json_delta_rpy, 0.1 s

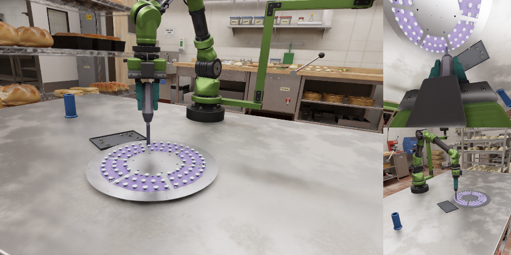R 419 -24 128, -1 0 -100, 59 -81 -1, 30. Camera 933 319 263, -88 -36 -30, -39 92 5

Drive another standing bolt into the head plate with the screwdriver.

{"arm": {"grip": 0.00}}
